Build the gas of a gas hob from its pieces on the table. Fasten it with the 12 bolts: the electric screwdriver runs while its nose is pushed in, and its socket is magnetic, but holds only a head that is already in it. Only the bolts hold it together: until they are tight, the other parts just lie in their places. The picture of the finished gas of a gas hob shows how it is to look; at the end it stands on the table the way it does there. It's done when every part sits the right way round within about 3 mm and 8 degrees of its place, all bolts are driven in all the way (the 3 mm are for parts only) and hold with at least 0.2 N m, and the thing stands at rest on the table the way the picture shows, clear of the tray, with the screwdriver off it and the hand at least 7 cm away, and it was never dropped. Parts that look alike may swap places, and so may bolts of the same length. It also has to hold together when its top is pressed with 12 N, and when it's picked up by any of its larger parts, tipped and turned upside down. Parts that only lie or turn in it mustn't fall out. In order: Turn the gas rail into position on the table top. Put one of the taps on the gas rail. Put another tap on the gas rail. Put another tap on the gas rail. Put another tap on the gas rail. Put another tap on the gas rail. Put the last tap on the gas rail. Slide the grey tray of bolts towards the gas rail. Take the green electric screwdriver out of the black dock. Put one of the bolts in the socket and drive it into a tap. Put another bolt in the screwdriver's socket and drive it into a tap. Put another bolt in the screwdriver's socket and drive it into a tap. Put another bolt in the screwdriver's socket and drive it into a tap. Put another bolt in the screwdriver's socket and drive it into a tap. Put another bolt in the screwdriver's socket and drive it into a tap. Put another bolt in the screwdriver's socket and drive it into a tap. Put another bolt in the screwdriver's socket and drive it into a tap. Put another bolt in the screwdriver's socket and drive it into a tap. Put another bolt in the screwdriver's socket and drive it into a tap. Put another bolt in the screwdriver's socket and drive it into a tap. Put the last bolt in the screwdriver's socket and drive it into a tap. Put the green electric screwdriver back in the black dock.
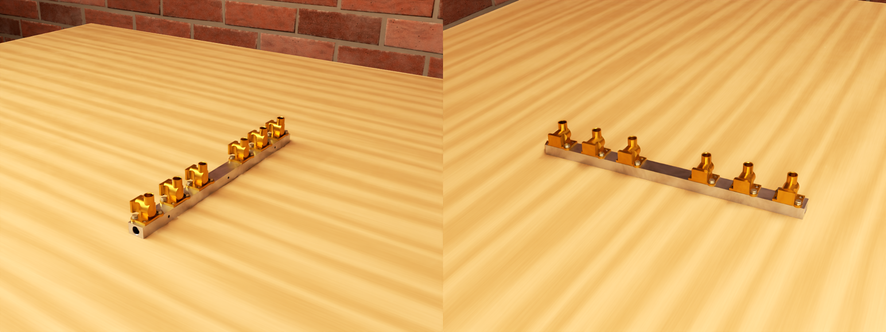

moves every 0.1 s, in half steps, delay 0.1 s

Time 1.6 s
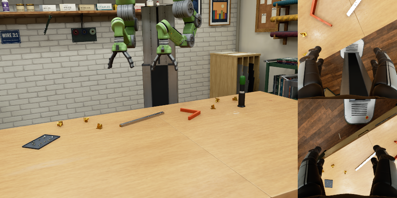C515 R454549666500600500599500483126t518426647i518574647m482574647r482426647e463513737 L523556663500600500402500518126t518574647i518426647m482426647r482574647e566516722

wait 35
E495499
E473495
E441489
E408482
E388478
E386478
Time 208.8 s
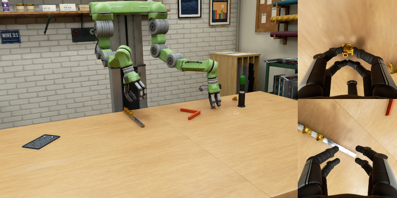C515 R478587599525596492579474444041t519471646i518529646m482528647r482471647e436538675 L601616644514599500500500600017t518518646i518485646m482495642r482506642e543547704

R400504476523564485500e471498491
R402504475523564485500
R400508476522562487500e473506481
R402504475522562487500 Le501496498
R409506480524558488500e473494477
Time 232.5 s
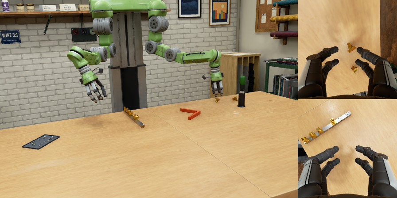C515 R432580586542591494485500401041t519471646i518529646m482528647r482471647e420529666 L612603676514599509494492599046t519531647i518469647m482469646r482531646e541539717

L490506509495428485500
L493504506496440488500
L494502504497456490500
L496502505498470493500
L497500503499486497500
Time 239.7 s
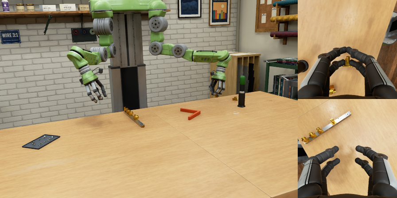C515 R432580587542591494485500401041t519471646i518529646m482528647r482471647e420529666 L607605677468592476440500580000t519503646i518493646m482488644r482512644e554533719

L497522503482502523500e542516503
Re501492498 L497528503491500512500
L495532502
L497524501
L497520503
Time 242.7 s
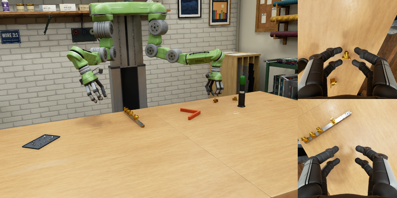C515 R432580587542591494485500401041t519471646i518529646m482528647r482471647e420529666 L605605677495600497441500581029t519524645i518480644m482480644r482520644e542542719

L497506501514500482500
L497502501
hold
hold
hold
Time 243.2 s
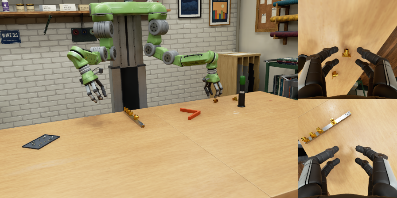C515 R432580586542591494485500401041t519471646i518529646m482528647r482471647e420528666 L605606676510599507441500581046t519531646i518469646m482469647r482531647e538544719

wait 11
L498506499t500496500i500504500m500505500r500495500
L495518496498502499500i500505500m500506499r500494499
L495530496t500490498i500514497m500515496r500485496
L496538499500502500500t500484495i500523493m500524492r500476492
L499536502t500500501i500499501m500498501r500502501
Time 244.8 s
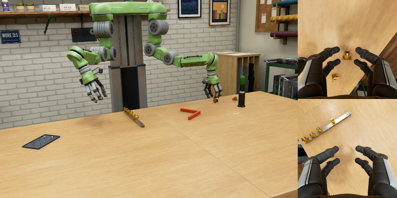C515 R432580586542591494485500401041t519471646i518529646m482528647r482471647e420528666 L604610675510599507442500581029t519523645i518478645m482479645r482521645e537546718

L500528504t500506502
L500516504m500486504
L499506502
hold
hold
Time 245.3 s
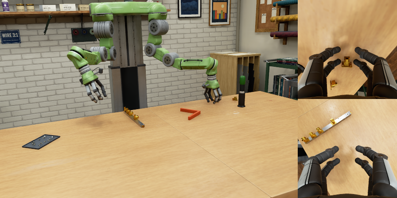C515 R432580586542591494485500401041t519471646i518529646m482528647r482471647e420528666 L605616676510599507442500581035t519526646i518475647m482474646r482525646e537547719

Lt500496500i500505500m500504500r500495500
hold
Lt500496500i500505500m500504500r500495500
Lt500496500i500505500m500504500r500495500
Lt500496500i500505500m500504500r500495500
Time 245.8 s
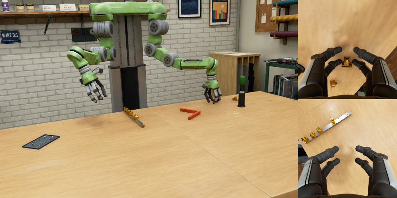C515 R432580586542591494485500401041t519471646i518529646m482528647r482471647e420528666 L604616676510599507442500581027t519522646i518479647m482478646r482521647e537547719

Lt500496500i500505500m500504500r500495500
Lt500496500i500505500m500504500r500495500
Lt500496500i500505500m500504500r500495500
Lt500496500i500505500m500504500r500495500
Lt500496500i500505500m500504500r500495500
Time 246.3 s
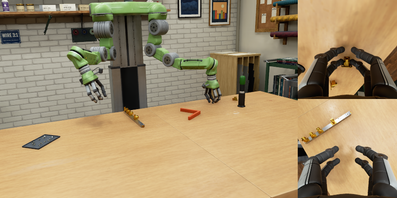C515 R432580586542591494485500401041t519471646i518529646m482528647r482471647e420528666 L604616676510599507442500581013t519515646i518486647m482483646r482514647e537547719

Lt500496500i500505500m500499500r500499500
Lt500496500i500505500m500499500r500500499
Lt500496500i500506500r500500499
Lt500496501
Lt500496501
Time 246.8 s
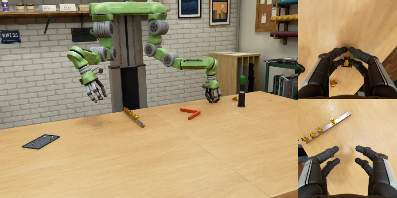C515 R432580586542591494485500401041t519471646i518529646m482528647r482471647e420529666 L604616676510599507442500581000t519509647i518494647m482483647r482514647e537547719

Lt500495500
Lt500496498i500508497m500507498r500493498
Lt500492495i500516492m500515495r500485494
Lt500486491i500524486m500523490r500478489
Lt500484491i500525485m500524489r500477488
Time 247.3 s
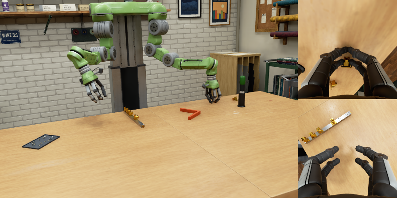C515 R432580586542591494485500401041t519471646i518529646m482528647r482471647e420528666 L604616676510599507442500581000t519507647i518496647m482485646r482512646e537547719

Lr500477488
Lt500485492m500523489
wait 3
L502488501
L502472501
L500454500492498503500
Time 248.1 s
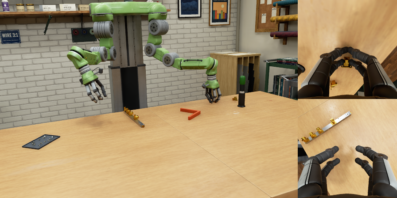C515 R432580586542591494485500401041t519471646i518529646m482528647r482471647e420529666 L605615676510599507442500581000t519506646i518496646m482486646r482511646e537547719

L496444499481494510500
L491454496463486522500
L488478493446480535500
L487496491435476541500
L486500486431476544500
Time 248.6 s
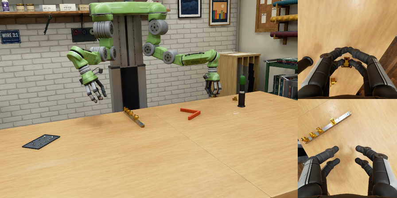C515 R432580586542591494485500401041t519471646i518529646m482528647r482471647e420528666 L602605674496598483434510575000t519506646i518496646m482486646r482511646e538543722

L486502486433478547500
L484502487434480549500
L486500486435482552500
L486502486439484553500
L490502487444486551500e551524507
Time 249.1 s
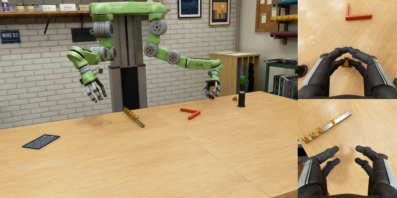C515 R432580586542591494485500401041t519471646i518529646m482528647r482471647e420529666 L597605668468563429416515551000t519506646i518496646m482486646r482511646e544545728

L489502489450488545500e541538505
Re501500498 L490510492464492533500e529542503
L491518495474496522500e523536500
Re500490500 L493526497485498511500
L492534499e511524498
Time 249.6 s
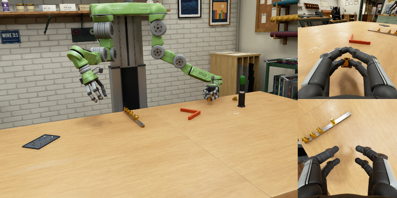C515 R432580586542591493486499401041t519471646i518529646m482528647r482471647e420529666 L595605664460518410409501541000t519506646i518496646m482486646r482511646e555553729

Re501494498 L498528499
L496528500e505516498
L499512502
L497508503
Lt500490494i500517489m500518491r500483491
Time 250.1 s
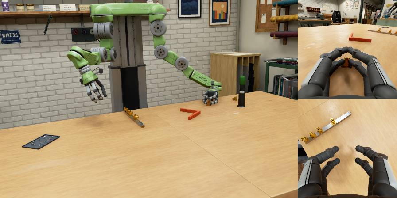C515 R432580587542591494485500401041t519471646i518529646m482528647r482471647e420530666 L594613664460515409408500540000t519506646i518496646m482486646r482511646e558557729

Lt500504498i500499496m500504497r500498497
Lt500517500i500481500m500491500r500512500
Lt500519501i500477501m500487501r500516501
Lm500486501r500516502
Lm500493501r500508501
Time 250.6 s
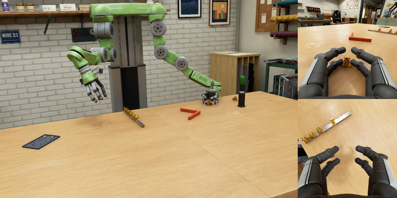C515 R432580586542591494485500401041t519471646i518529646m482528647r482471647e420530666 L594613664461516409408500540028t519523646i518480646m482477646r482522646e557557729

hold
hold
Lm500501500
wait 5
L499492502
L499476502e484504502
L499458502503498503500t500501500
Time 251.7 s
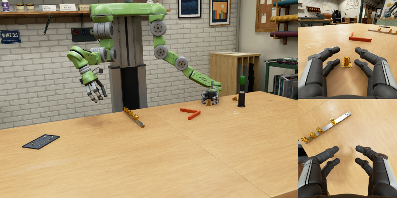C515 R432580586542591494485500401041t519471646i518529646m482528647r482471647e420530666 L594612664461516409408500540037t519527646i518473646m482473647r482528646e557556729

L497444501510496506500e455496504
Re501506498 L494446500525492512500t500502500i500498500m500499500r500501500
L492468499548484521500
L492488499564478529500t500502500i500498500m500498500r500502500
L492496499571474532500m500498500
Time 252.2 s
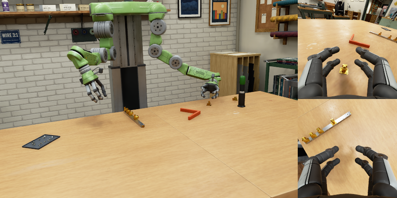C515 R432580586542591494485500401041t519471646i518529646m482528647r482471647e420530666 L594602664465530412407485532040t519528646i518472646m482472647r482528646e545553730

L494496498571472532500i500498500m500498500r500502500
L496498499570468529500t500501500
L496500499570464525500t500501500m500498500
L494500498569460520500e487486484
L490500498567454515500m500499500e488500482
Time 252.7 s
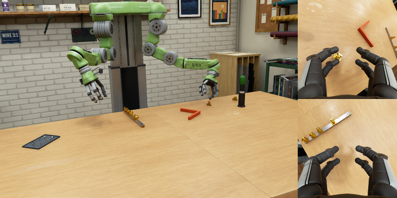C515 R432580586542591494485500401041t519471646i518529646m482528647r482471647e420531666 L592603664472572437413453485044t519530646i518470646m482470647r482530646e538545727

L490502498565450510500e491500479
L491500496564450506500e500496472
Re500494500 L493502497562448500500
L493504497556452498500e515482461
L495502496548458499500
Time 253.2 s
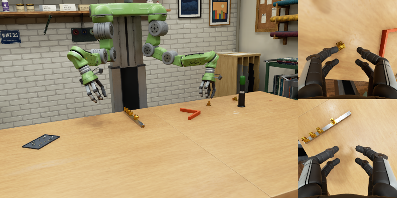C515 R432580587542591494485500401041t519471646i518529646m482528647r482471647e420531666 L590605664484596478437473427045t519530646i518470646m482469647r482530646e537544721

L494504498539466500500
L496498499526478499500
L496500500515486499500
L497500501507494498500
hold
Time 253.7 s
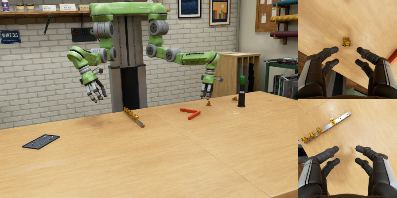C515 R432580586542591494485500401041t519471646i518529646m482528647r482471647e420531666 L589605664487599506460500408045t519530646i518470646m482469647r482530646e541539713

L499498502500500500500
hold
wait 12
Lt500499500m500501500r500499500
L501510503500502500500t500497500i500504500m500505499r500496500
L504526501500504500500t500493499i500511498m500512498r500489498
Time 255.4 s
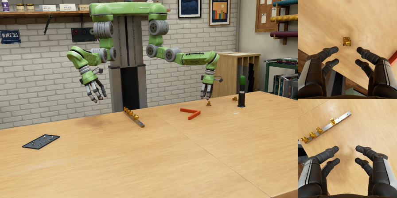C515 R432580586542591494485500401041t519471646i518529646m482528647r482471647e420531666 L589605664487599506460501408045t519530646i518470646m482469647r482530646e541539713

L506538502499504502500t500500501i500500501m500500501r500501500
L503542503t500502501i500497501m500497501r500503501
L502536505498502499500m500494501
L501524503
L499512502r500501500
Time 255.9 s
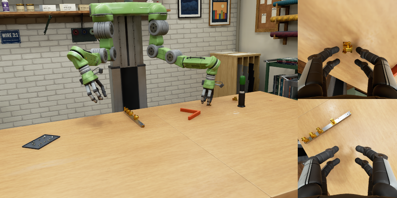C515 R432580586542591494485500401041t519471646i518529646m482528647r482471647e420531666 L590614665487599506457500410042t519529647i518471647m482472647r482529647e542543712

hold
hold
hold
Lt500495500i500505500m500505500r500495500
Lt500489500i500510500m500510500r500490500
